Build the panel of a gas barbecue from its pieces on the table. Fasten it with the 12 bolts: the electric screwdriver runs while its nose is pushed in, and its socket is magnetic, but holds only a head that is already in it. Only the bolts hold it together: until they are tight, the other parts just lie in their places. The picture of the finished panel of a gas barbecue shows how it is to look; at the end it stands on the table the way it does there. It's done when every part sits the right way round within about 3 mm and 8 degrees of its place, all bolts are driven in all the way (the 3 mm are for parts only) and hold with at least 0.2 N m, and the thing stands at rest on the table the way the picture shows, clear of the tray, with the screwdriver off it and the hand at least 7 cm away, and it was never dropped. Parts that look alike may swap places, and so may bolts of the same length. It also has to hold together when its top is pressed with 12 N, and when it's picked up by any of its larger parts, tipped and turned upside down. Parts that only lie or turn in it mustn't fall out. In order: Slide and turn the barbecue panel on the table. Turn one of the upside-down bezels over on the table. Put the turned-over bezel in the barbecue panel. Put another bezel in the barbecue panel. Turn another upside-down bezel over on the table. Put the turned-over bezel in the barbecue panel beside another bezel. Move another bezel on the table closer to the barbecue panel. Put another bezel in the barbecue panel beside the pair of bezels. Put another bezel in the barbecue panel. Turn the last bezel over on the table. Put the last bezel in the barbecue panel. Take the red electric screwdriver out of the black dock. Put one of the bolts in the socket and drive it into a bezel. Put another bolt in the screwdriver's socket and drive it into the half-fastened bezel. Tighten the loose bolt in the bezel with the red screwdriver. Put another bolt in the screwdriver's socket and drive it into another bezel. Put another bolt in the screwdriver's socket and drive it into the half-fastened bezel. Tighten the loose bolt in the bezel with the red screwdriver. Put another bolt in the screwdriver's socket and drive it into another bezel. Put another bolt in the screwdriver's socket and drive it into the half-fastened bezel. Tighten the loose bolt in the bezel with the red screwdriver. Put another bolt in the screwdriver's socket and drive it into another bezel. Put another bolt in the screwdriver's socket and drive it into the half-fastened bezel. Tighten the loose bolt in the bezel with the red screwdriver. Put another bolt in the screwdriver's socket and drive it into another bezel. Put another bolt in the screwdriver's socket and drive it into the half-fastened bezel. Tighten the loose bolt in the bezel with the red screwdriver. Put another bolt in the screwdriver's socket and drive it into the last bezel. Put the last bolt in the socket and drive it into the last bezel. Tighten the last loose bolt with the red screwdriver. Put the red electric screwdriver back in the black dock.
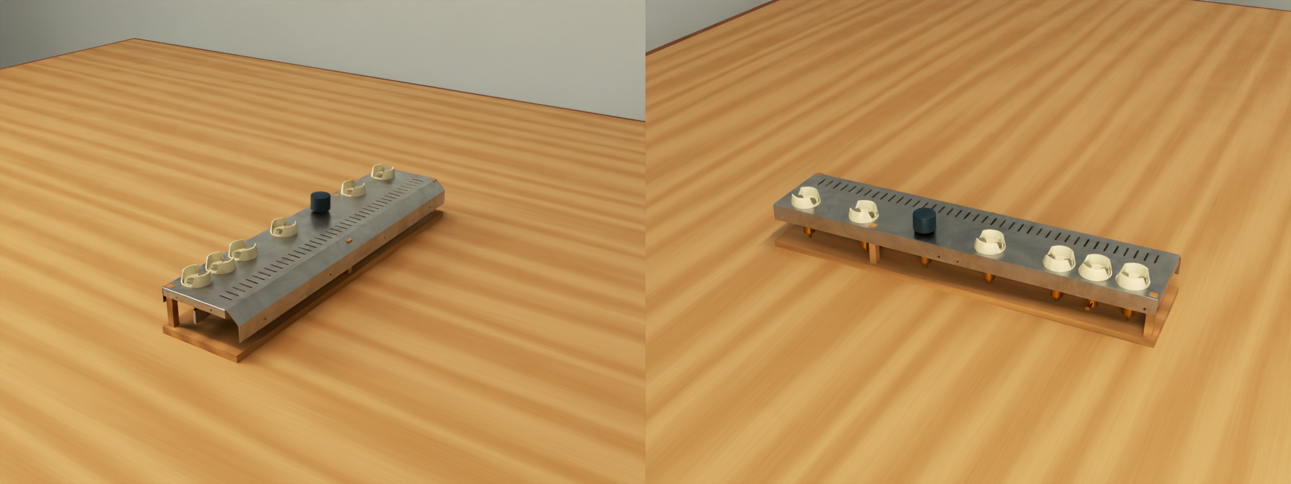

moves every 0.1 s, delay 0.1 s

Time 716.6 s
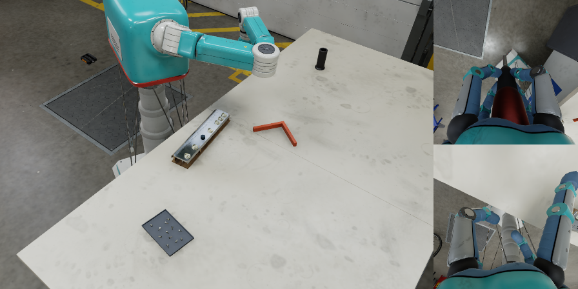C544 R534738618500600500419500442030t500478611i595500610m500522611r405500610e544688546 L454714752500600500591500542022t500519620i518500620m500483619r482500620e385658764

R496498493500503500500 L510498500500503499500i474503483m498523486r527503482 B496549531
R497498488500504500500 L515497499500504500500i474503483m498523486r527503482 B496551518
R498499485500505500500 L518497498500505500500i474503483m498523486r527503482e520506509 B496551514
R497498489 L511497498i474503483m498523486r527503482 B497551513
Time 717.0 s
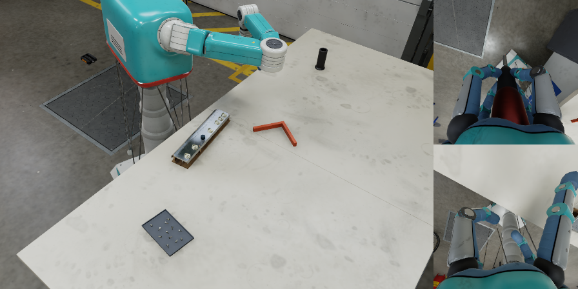C544 R534738622500600500420500440030t500478611i595500610m500522611r405500610e551687552 L451714753500600500590500544022t500519620i518500620m500483619r482500620e378660762

R496498492500502500500 L507498499500502500500i474503483m498523486r527503482 B496552503
R498499490500503500500 L512499499500503500500i474503483m498523486r527503482 B491554489
R499499486500504500500 L517497496500504500500i474503483m498523486r527503482 B482553495
R497497495500501500500 L500496497501501500500i474503483m498523486r527503482 B473550511
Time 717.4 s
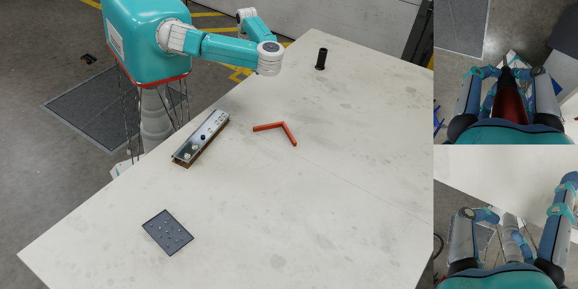C544 R531738614500600500416500446030t500478611i595500610m500522611r405500610e547686545 L459715751500600500593500537022t500519620i518500620m500483619r482500620e385662765

R497497504500498499500 L487497499501498499500i474503483m498523486r527503482 B466549510
R499498503 L491497498i474503483m498523486r527503482 B459548506
R501499496 L501497496500500500500i474503483m498523486r527503482 B453547502
R500499493500501500500 L504498495i474503483m498523486r527503482 B447545499
